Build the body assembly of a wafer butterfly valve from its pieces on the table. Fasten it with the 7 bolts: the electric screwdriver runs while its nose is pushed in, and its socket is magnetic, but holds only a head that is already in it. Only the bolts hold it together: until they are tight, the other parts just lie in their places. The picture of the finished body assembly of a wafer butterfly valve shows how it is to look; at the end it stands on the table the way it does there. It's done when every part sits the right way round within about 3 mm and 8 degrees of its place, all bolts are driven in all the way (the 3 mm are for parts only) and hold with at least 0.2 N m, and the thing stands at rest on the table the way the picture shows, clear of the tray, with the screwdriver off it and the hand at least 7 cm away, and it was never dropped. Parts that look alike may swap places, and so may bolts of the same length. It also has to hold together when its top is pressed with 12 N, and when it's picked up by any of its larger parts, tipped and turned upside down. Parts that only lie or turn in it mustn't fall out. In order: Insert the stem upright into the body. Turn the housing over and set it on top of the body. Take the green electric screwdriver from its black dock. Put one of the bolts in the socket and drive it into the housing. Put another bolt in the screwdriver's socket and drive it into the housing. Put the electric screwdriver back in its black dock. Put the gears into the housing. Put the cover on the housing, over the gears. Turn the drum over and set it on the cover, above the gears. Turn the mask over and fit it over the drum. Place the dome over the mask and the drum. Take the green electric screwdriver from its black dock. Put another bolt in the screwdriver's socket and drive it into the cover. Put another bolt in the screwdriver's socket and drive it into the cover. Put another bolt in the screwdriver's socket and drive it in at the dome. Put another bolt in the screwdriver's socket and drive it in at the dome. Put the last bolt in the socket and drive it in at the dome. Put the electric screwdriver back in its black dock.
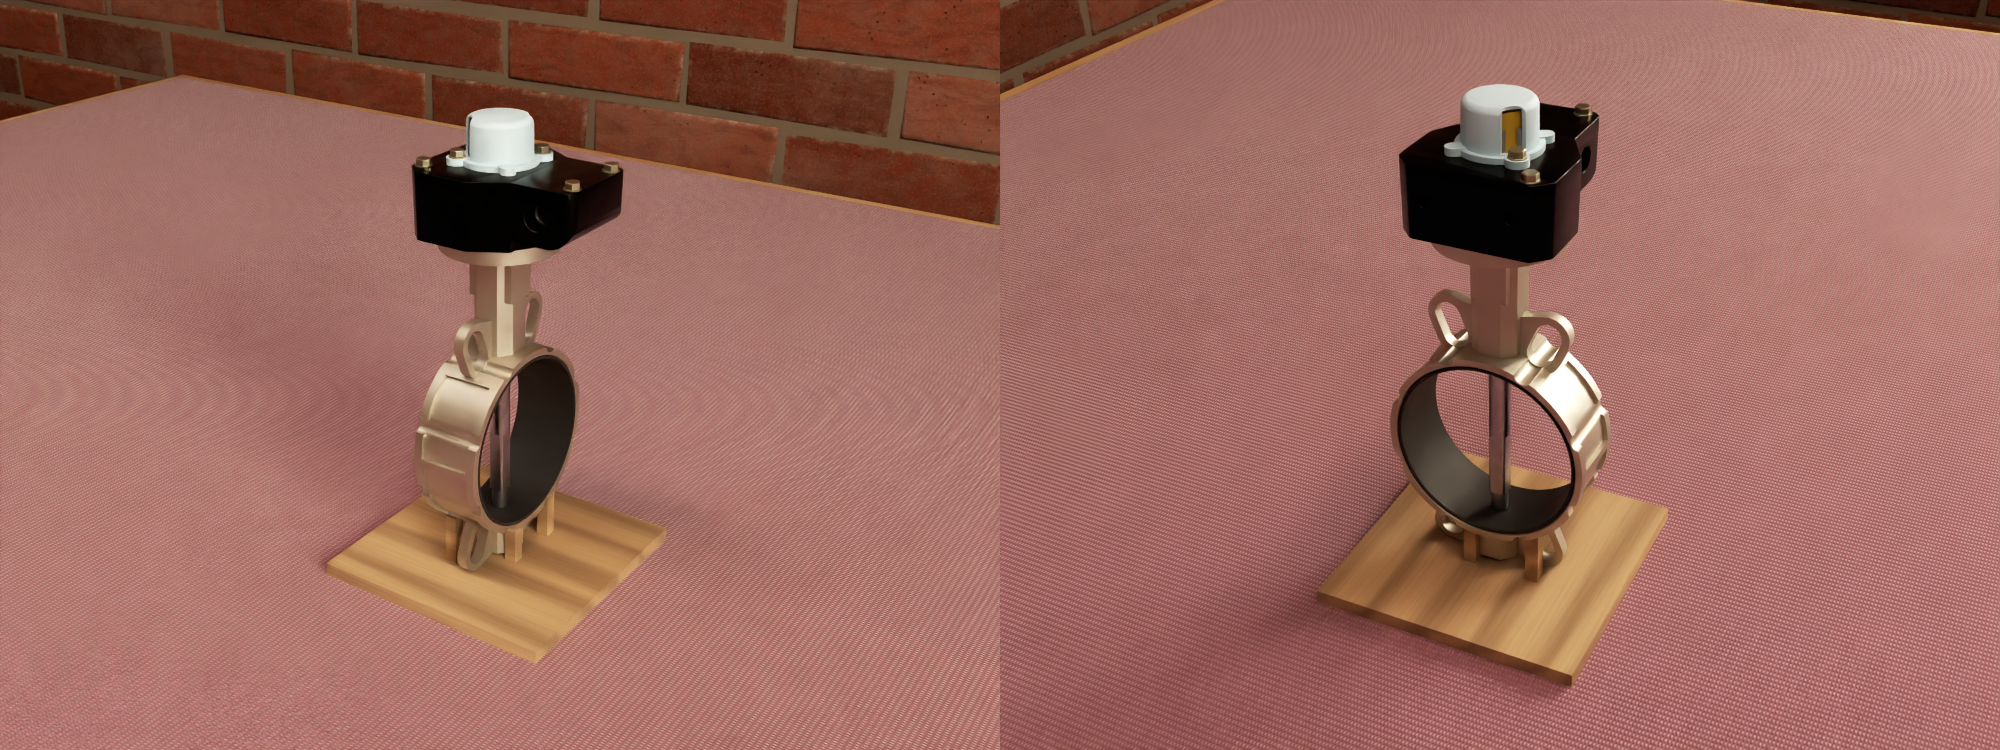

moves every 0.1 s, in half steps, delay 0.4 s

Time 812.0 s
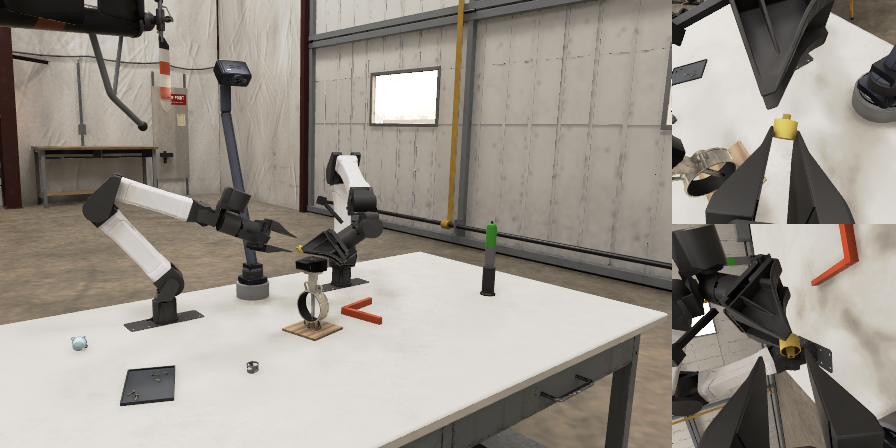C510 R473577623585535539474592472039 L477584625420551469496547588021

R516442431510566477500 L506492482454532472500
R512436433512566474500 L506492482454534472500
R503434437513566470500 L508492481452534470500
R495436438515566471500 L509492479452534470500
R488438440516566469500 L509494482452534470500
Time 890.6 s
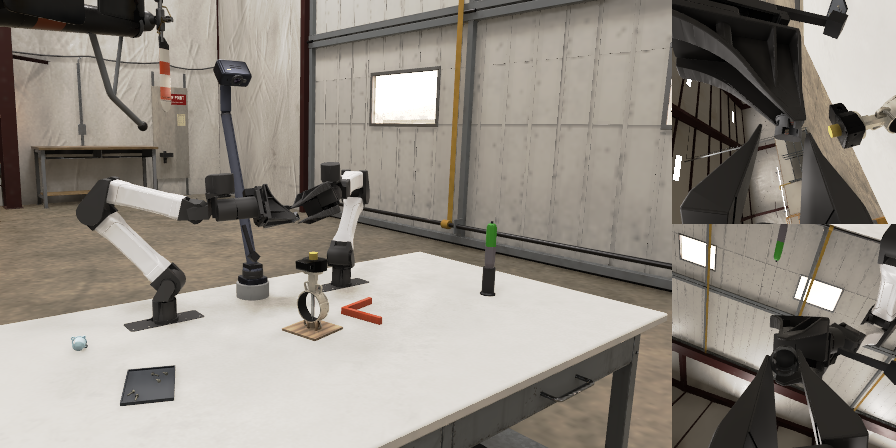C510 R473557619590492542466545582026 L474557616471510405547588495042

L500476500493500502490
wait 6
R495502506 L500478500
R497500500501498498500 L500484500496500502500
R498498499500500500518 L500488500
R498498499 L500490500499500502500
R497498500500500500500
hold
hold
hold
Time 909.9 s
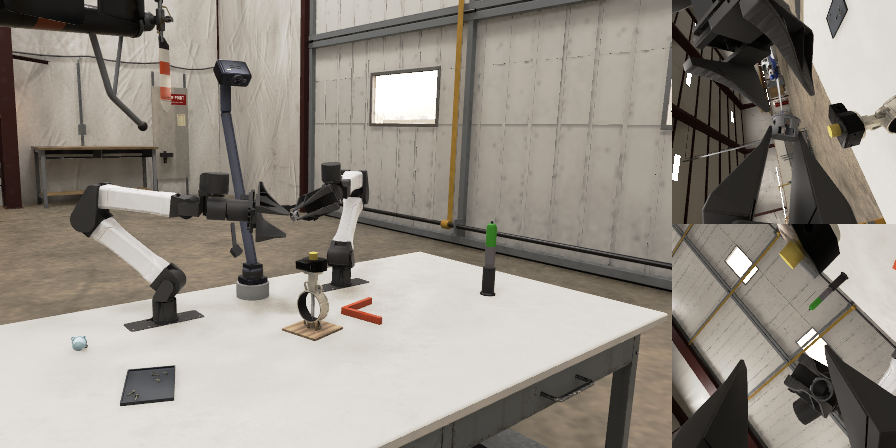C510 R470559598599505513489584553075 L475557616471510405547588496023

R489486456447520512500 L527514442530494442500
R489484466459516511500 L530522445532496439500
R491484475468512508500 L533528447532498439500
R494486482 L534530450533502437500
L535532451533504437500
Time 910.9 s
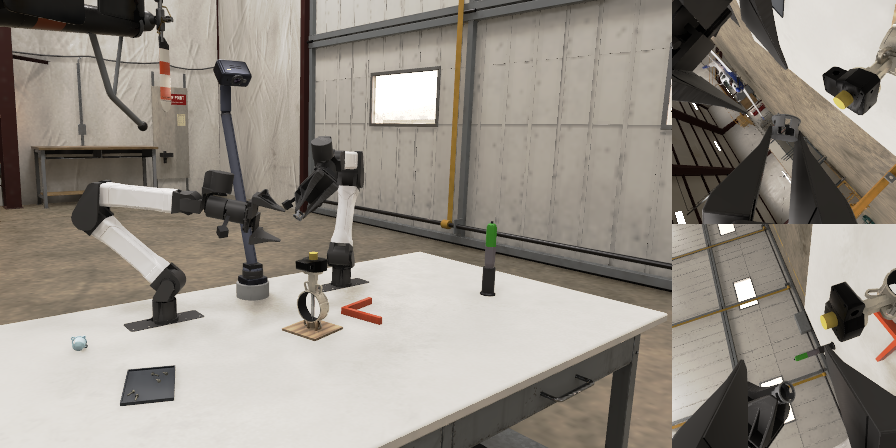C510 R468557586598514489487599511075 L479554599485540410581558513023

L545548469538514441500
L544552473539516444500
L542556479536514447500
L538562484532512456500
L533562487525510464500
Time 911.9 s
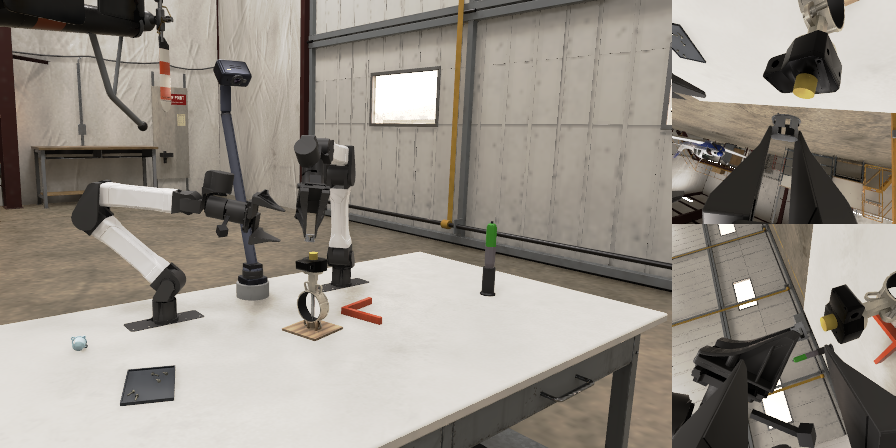C510 R468557586598514488487599510075 L486566584505571429599503510023

hold
hold
hold
hold
hold
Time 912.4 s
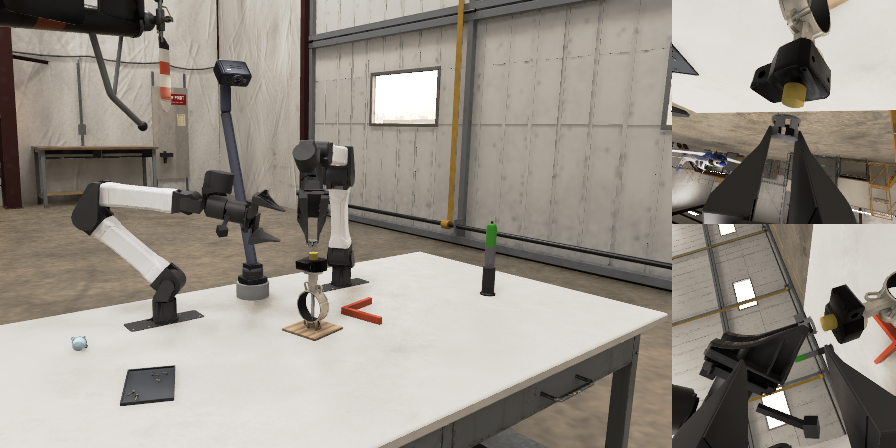C510 R468557586598514488487599510075 L488568584507572431600498508023

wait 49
L509506502502500497500
L506532499510498497500
L506546499512498497500
L508554503515498497500
L506558505517500498500
L502554507515500497500
L502544507512500497500
L501534506
L501532506510500497500
hold
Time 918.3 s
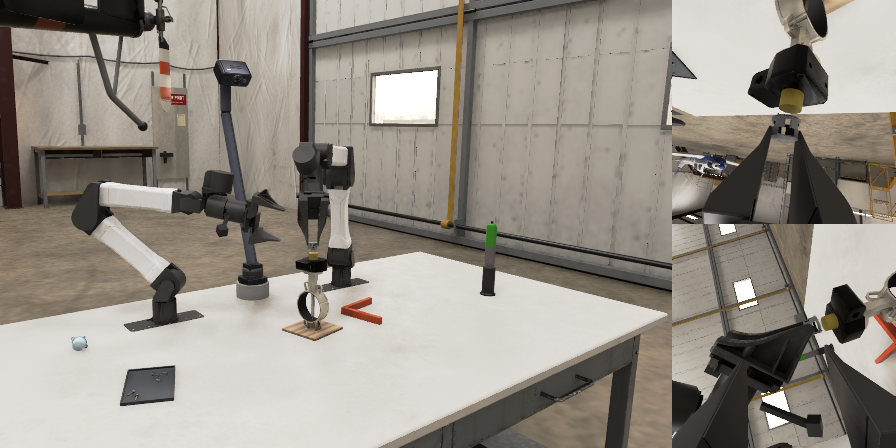C510 R468557586598514488487599510075 L488571584508574433600497508023

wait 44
L505516506506500499500
L510500510500498500500
L510496513
hold
L509498515
L509500515
L511502516
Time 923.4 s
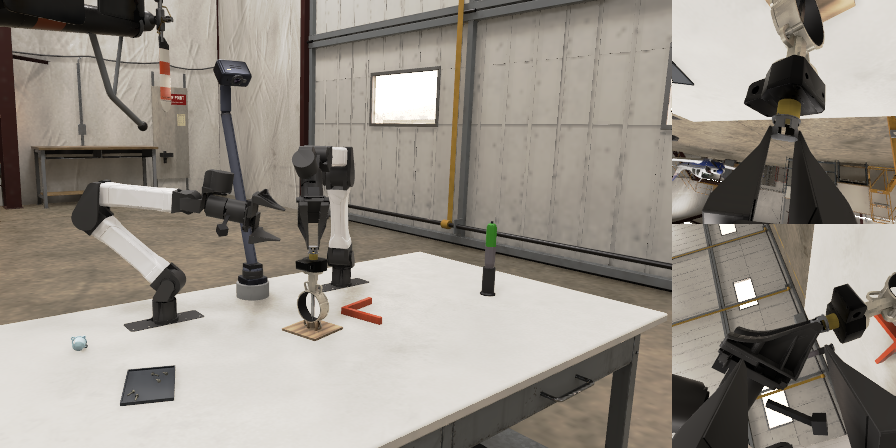C510 R468557586598514488487599510075 L488573584508575434600496508023

L511502516503498500500
L511504516
hold
hold
hold
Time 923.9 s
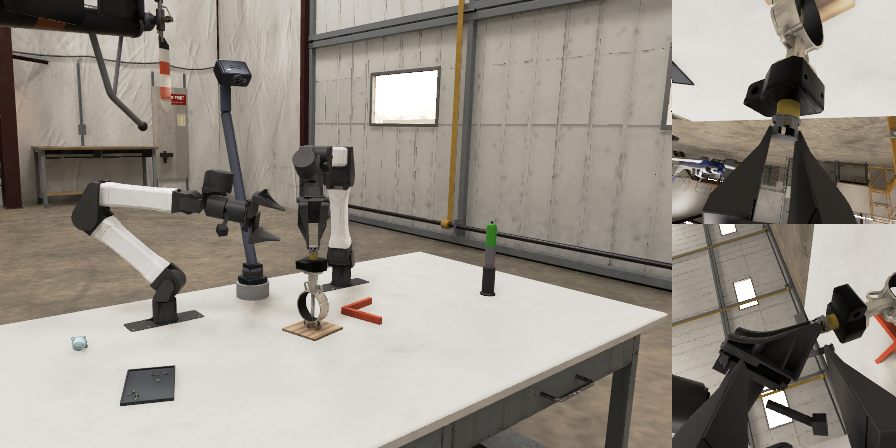C510 R468557586598514488487599510075 L488573585508575434600496508023

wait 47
L510500513503500500500
L507496511500500500500
L507494511
L509496512
hold
L509498515
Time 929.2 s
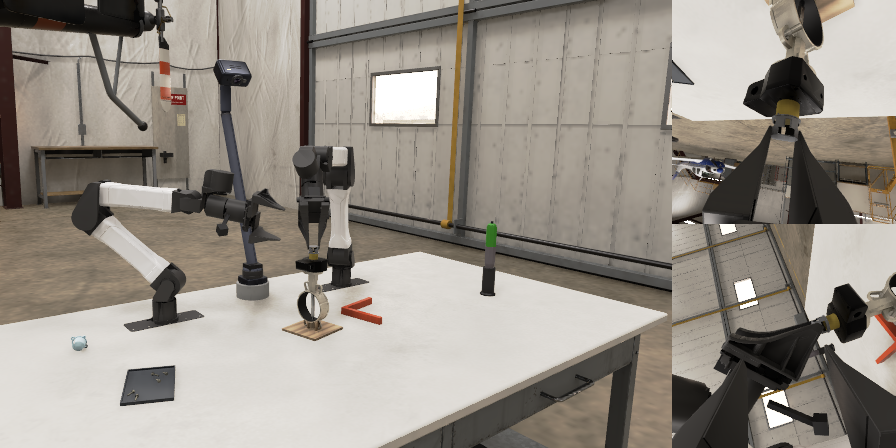C510 R468557586598514488487599510075 L488573585508574434600496508023

L508500516
L508502516503500500500
hold
hold
hold
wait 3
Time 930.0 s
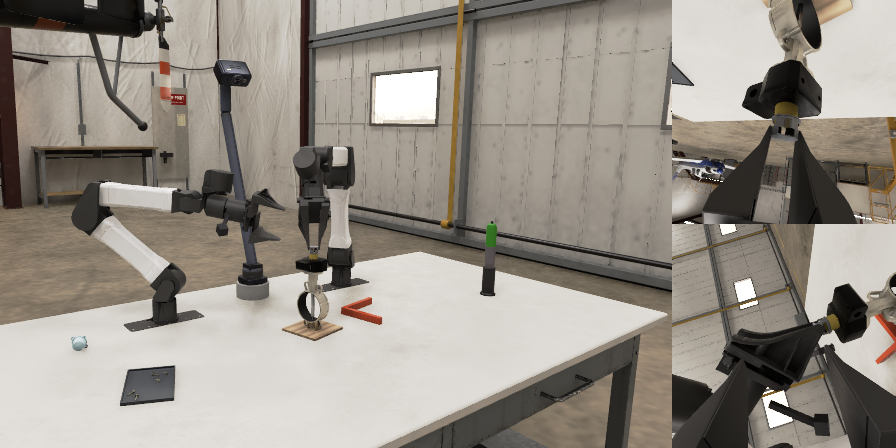C510 R468557586598514488487599510075 L488573586508575434600496508023

hold
hold
hold
hold
hold
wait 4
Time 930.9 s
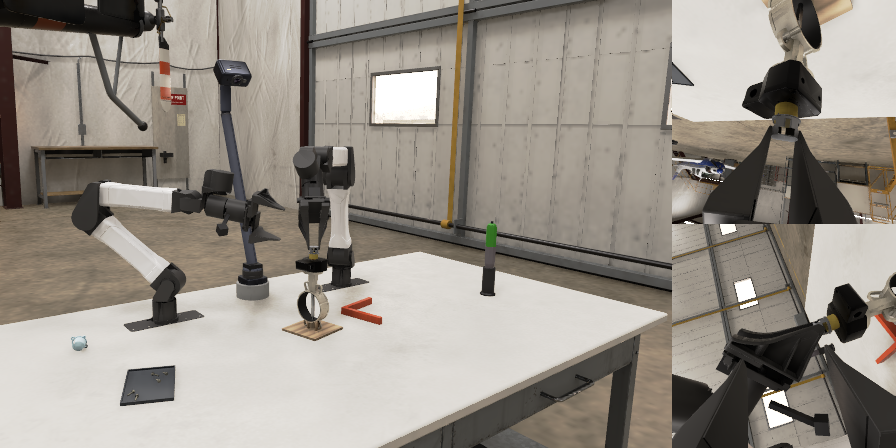C510 R468556586598514488487599510075 L488573586508575434600496508023

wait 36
L505502509
L500514500503502500500
L498526493506506499500
L495536491
L495540491506508499500
L497534498504508498500
L499524504503506500500
L500520510503506500500
L501516511506504499500
L502512514
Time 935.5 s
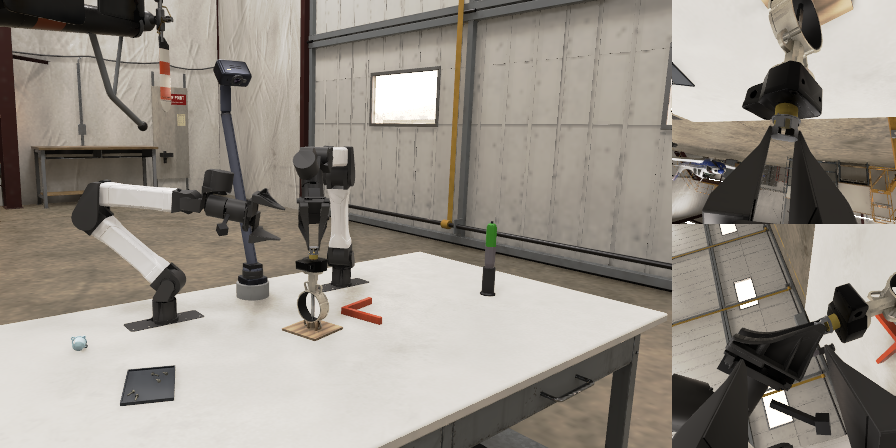C510 R468556586598514488487599510075 L488574585507575434600496507023

hold
hold
hold
hold
hold
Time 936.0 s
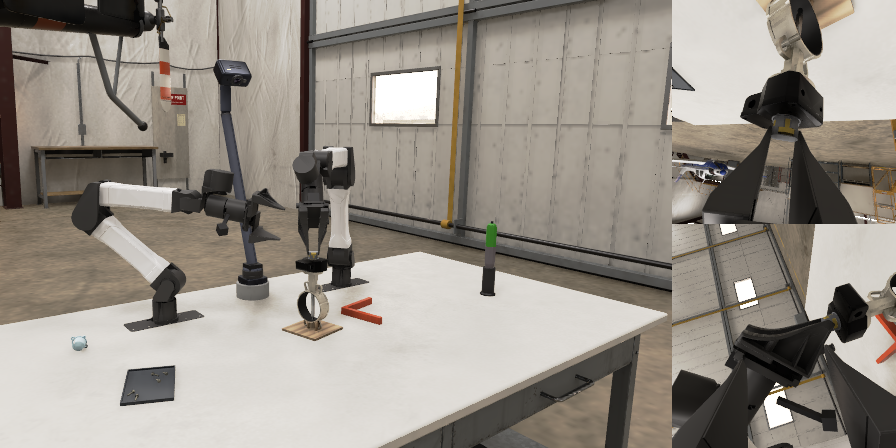C510 R468556586598514488487599510075 L488576585507575434600496506023

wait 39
L502510504504502501500
L501506496502500501500
L502506491500498500500
hold
L500508490
L501508488503498500500
L501510488
hold
L502510491
hold
hold
hold
hold
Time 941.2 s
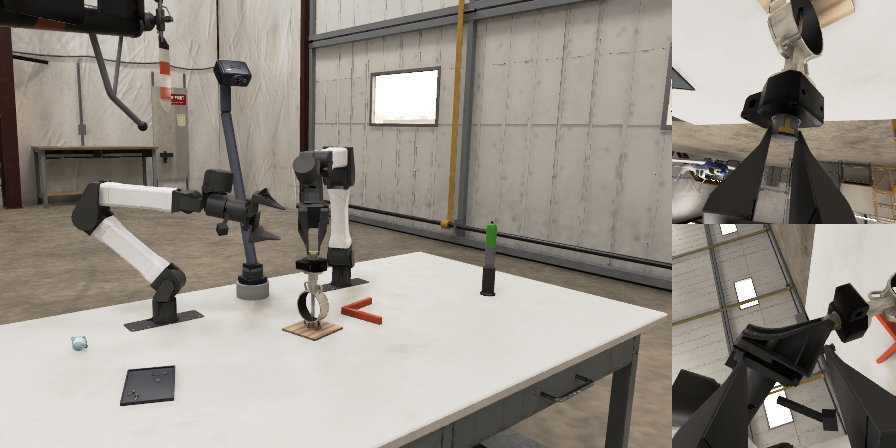C510 R468556586598514488487599510075 L488576585507575434600496506023

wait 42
L502508497
L502500504500500500500
L501496508499500502500
L501496511
L501498511
L502500514500500500500
hold
L502502514503500500500
hold
hold
hold
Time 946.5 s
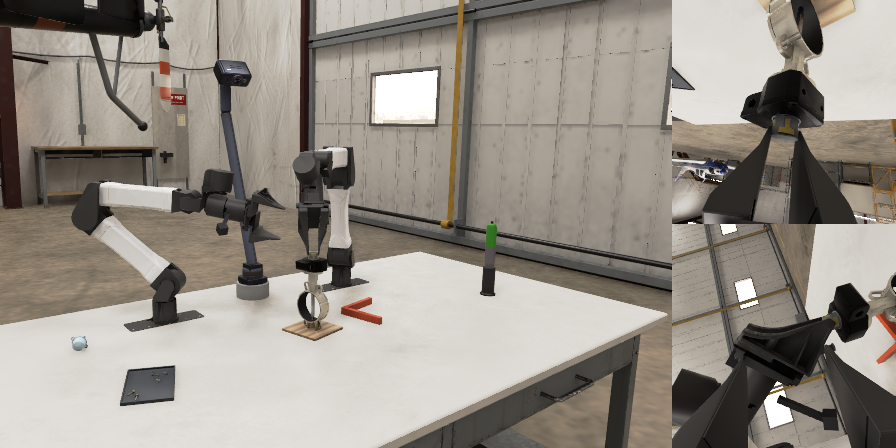C510 R468556586598514488487599510075 L488576585507575434600496506023

hold
hold
hold
hold
hold
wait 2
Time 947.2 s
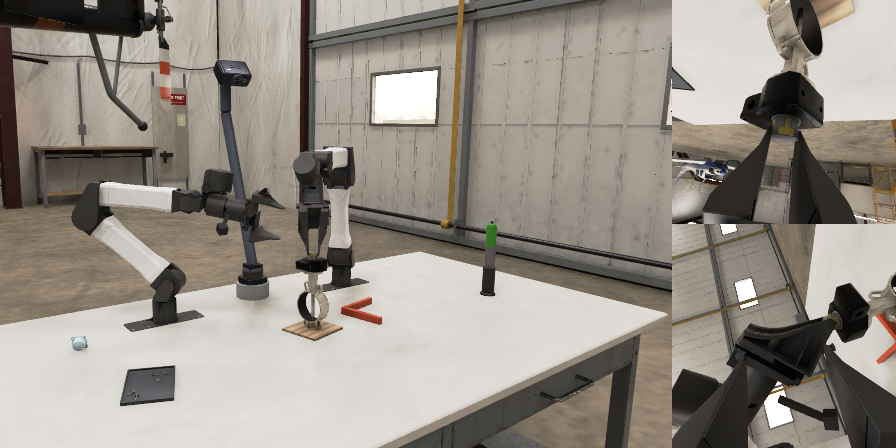C510 R468556586598514488487599510075 L488577585507575434600496506023

hold
hold
hold
hold
hold
hold
hold
hold
hold
L503500512
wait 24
L503500510
L501498506500500500500
L500496500499500502515
L498496499499500502509
hold
hold
hold
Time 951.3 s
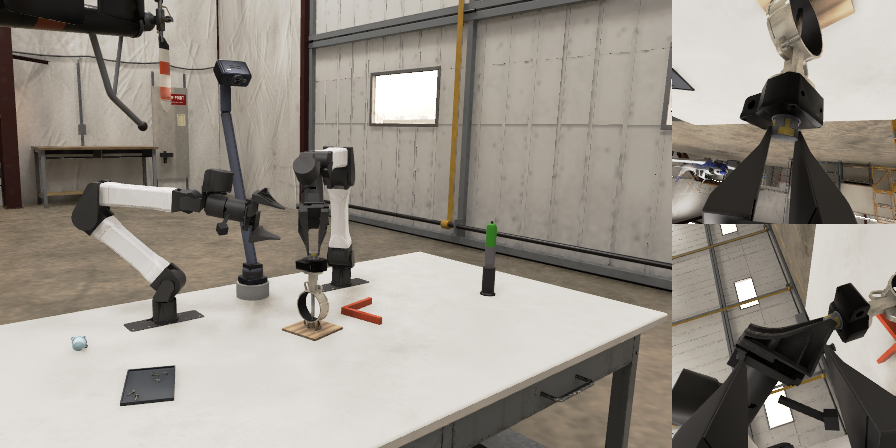C510 R468556586598514488488599510075 L488577585507575434600496506023

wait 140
R499502494 L499492502
R497502488502506504500 L499478504496498502500
R497506475505512506500 L499464507493498502500
R499514459507518511500 L500450513
R498524438511526516500 L501434521493496502500
R496532421514534521500 L503414532492492504500
R490540409517538524500 L506410551492486504500
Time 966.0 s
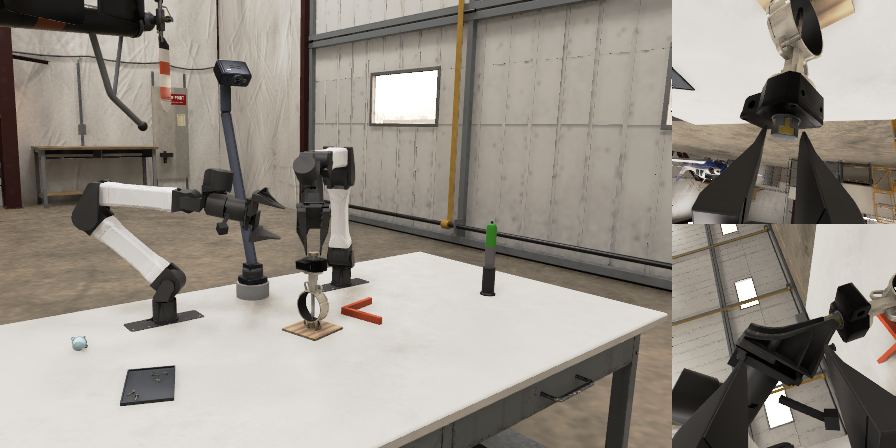C510 R468556585598514488488599510075 L488576585507575434600496506032

R482548402520542526500 L515422572495476506500
R476552400522544527500 L524442590497466508500
R471556401524546528500 L535458598494456511500
R467554406524548528470 L542470593491450511540
R462554409525548527500 L542488589491450511540
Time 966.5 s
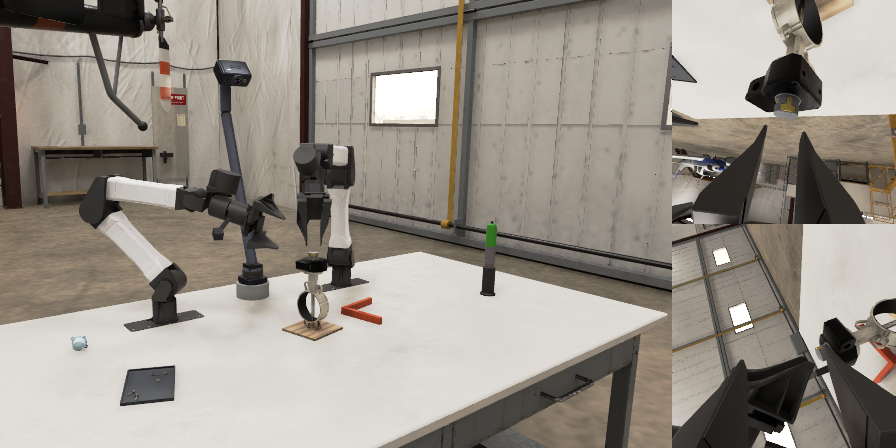C510 R468561575594524475480596517075 L488569587507574433600497508032

R453554410523550526500 L538498572494454511534
R444554409524550524500 L528504552494462508500
R439554409524550524500 L519506535
R434552413526550522500 L511506521498482503500
R429548419526550522500
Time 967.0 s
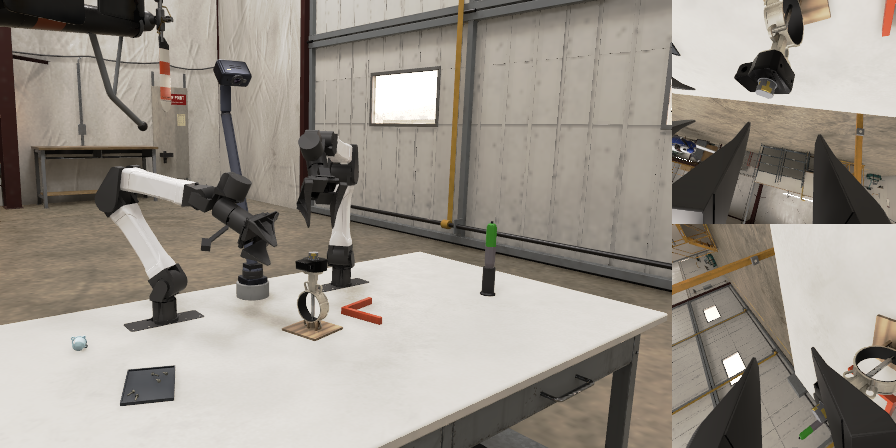C510 R464571558580542457471589535045 L493562601516571431596505528073

R425544427527550521500 L506502512
R420542433527552521500
R415540439525552520500
R412542444526552518500
R408544452526552518500
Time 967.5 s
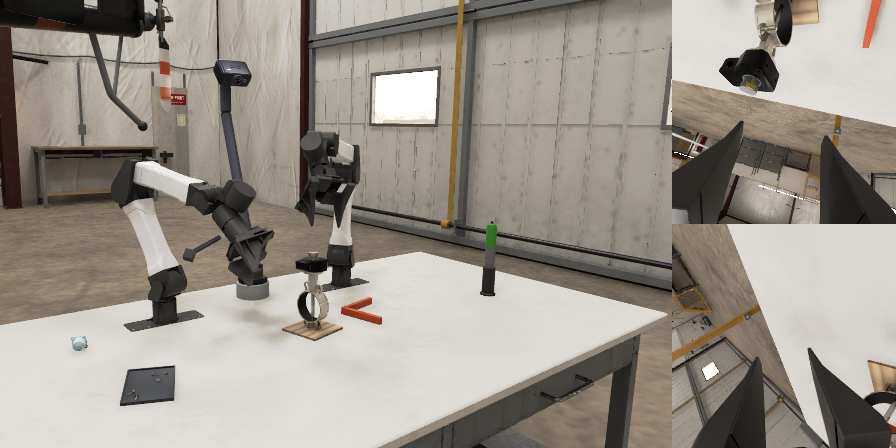C510 R455581542559558445472579554045 L495562605522570432592509539075

R408544456526552518500
R405542459526552518500
R404540461526552518500
R400538465526554515500
R397538470526554515500
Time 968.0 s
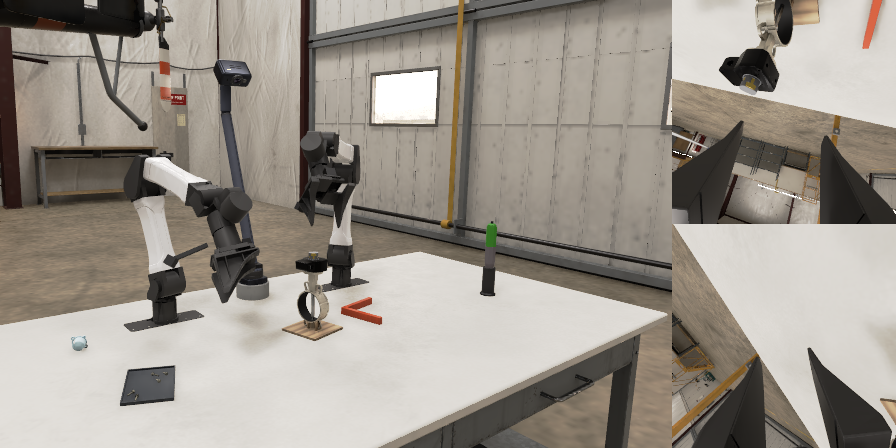C510 R441589531536572441482568571045 L495562605522570432591509540075

R393536475526554515500
R391534481526554515500
R393532485527554514500
R395528492527552514500
R398528497527552514500
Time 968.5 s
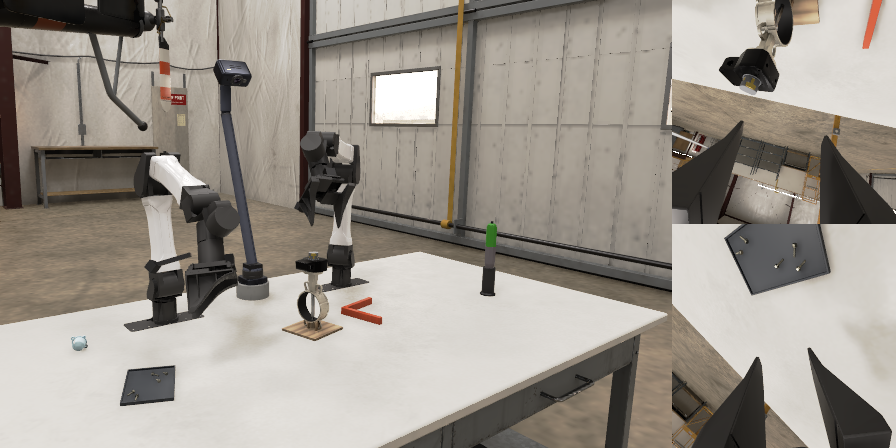C510 R425597524513583445499555583045 L495562605522570432591509540075

R401528504527552514500
R401528509527552514500
R403528514526554512500
R404524516527554511500
R404520519527554511500
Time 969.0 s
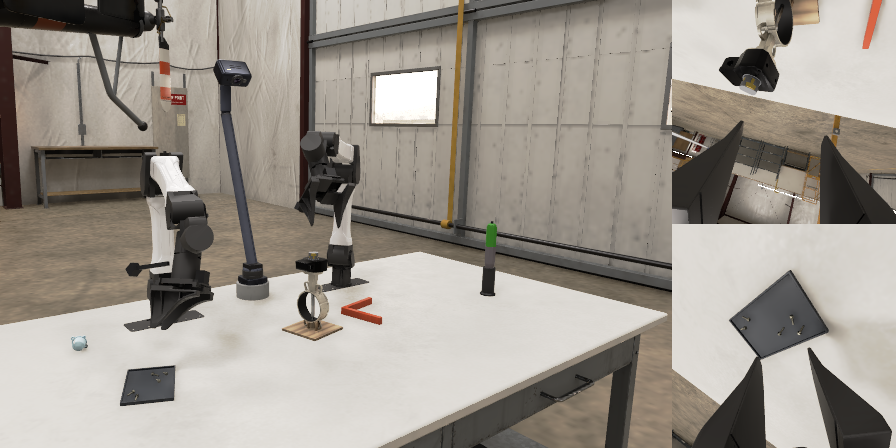C510 R408603521493590458521543588045 L495562605522570432591509540075

R407516522527554511500
R408514527527552511500
R409514533527552511500
R411514540530552511500
R413514544530552511500
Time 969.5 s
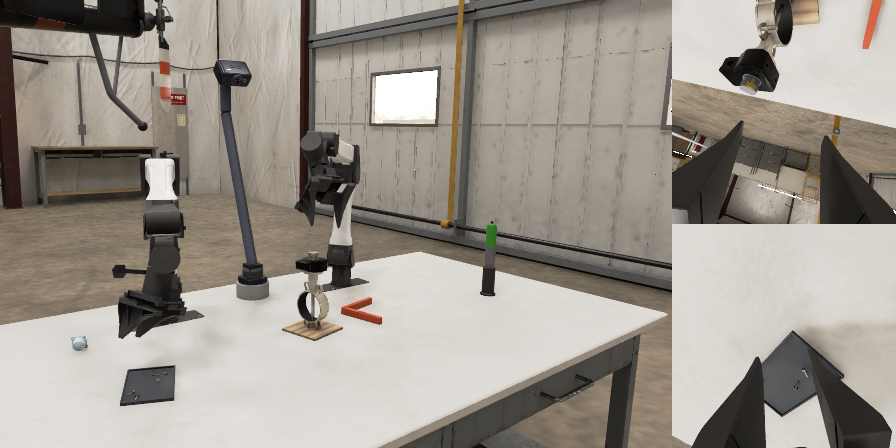C510 R391609522479595477544531584045 L495562605522570432591509540075

R415514548530552511500
R419514551530552511500
R424512555530552511500
R429510556529550508500
R433508557529550508500
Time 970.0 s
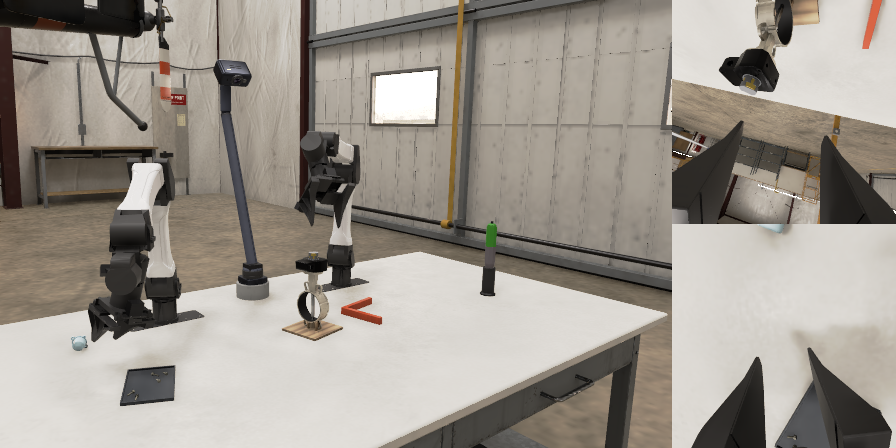C510 R376612527472596499566520572045 L495562605522570432591509540075

R433506557531550506500
R437504555531548506500
R444502550528544506500
R456498544525536507500
R470496535521526506500
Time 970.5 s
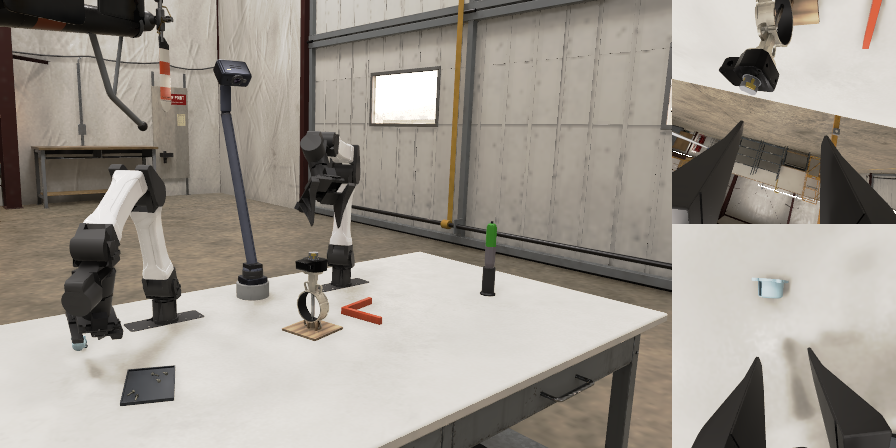C510 R363615536472593522584512553045 L495562605522570432591509540075

R482494524515518504500
R489494514
hold
hold
hold
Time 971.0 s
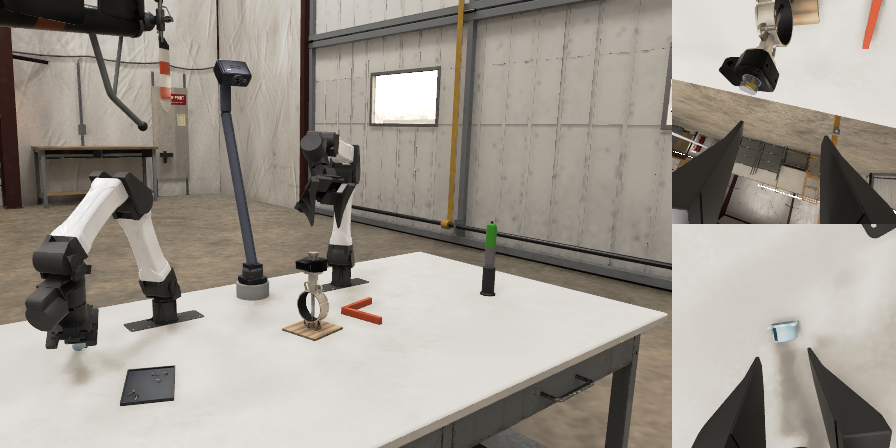C510 R355617543478589540594508534045 L495562605522570432591509540075

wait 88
R494500501
R494508501504502501500
R496518502508502499500
R495532506515504497500
R493546515522504494500
R495552526526506492500
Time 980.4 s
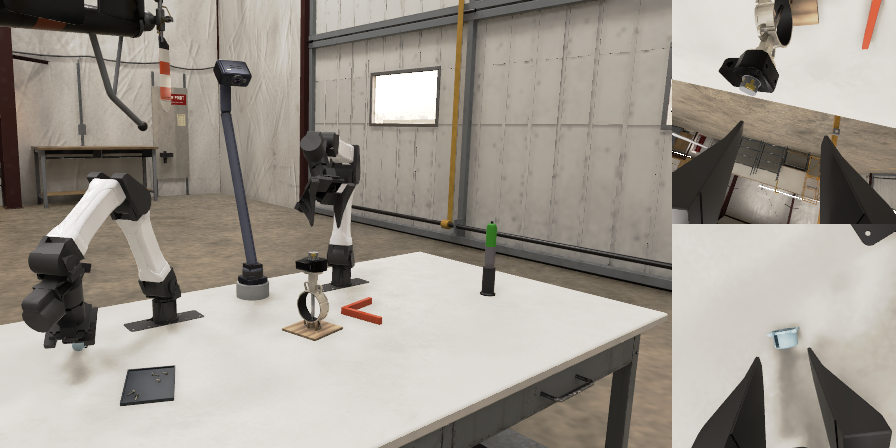C510 R354616544479588542595507531045 L495562605523570432591509540075

R494550534526506492500
R495538529521506493500
R496526525516504495500
R498518519
hold
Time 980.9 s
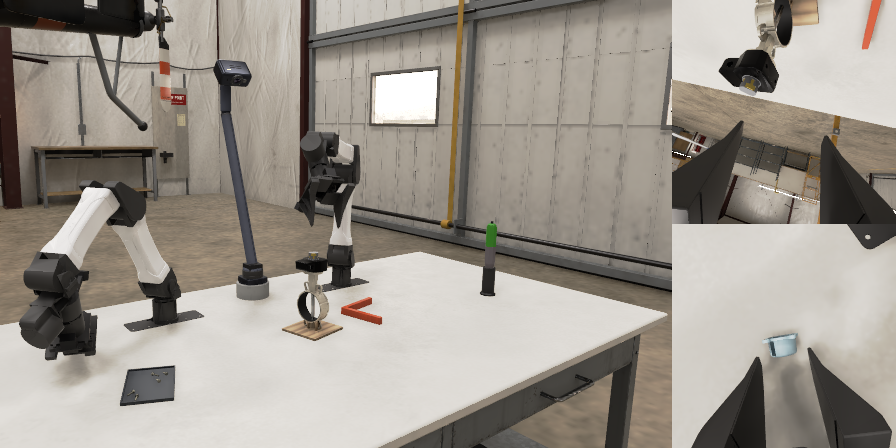C510 R354622546482584551595502531045 L495562605523570432591509540075

hold
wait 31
R500510513507502498474
hold
hold
hold
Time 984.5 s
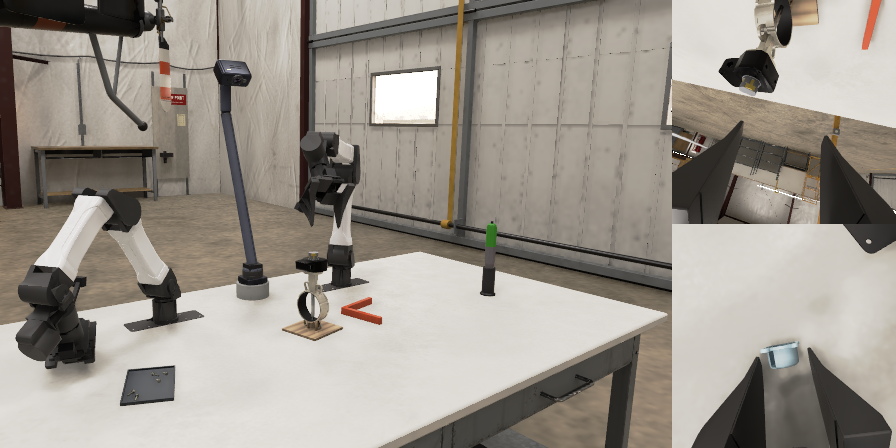C510 R353625548484582555596499529045 L495562605523570432591509540075

hold
hold
R501510511507500498490
hold
hold
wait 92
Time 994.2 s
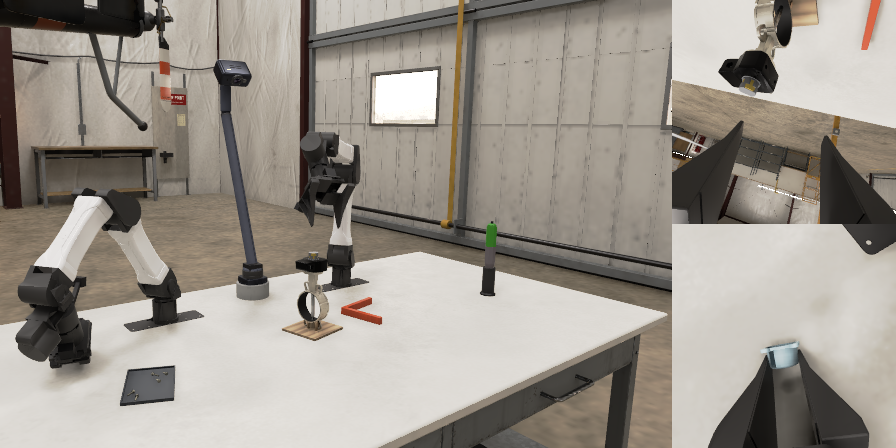C510 R353625549484582556596499529026 L495562605523570432591509540075

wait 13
R499502507504500498500
R497486500498500499500
R498468493496500499500
R503450490494498498500
R511432483491496495500
R522412474483492492500
R539402467476486489500
R560406458469480484500
R578416449463474479500
R592430440458470475500
R599440435455468473500
R608442437455466470500
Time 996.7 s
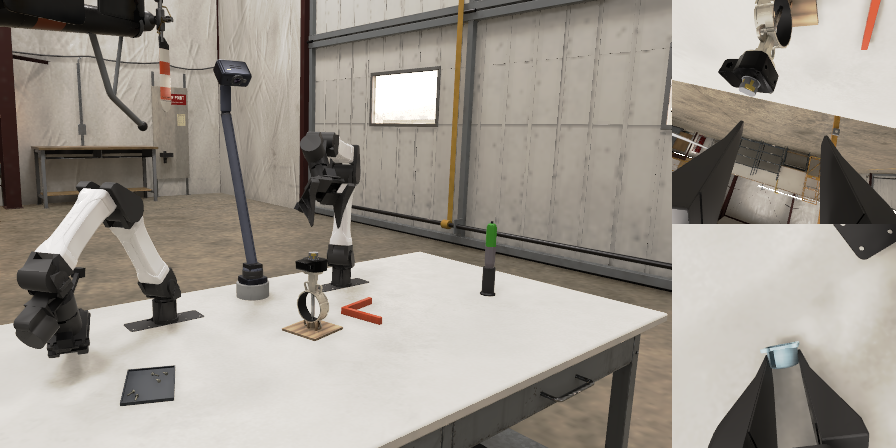C510 R354617546484584551595499530026 L495562605523570432591509540075

R612442440457464467500
R615446443459462465500
R621450445461462462500
R626460449466460459500
R631468452472458458500
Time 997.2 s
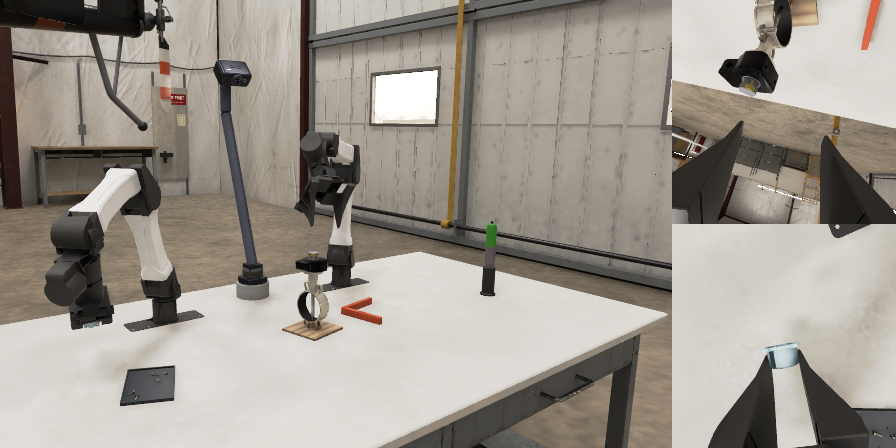C510 R368606537486594530589498546026 L495562605523570432591509540075

R636476456480456457500
R641480462483454456500
R643478472486454456500
R646480482489452456500
R645478489490452457500
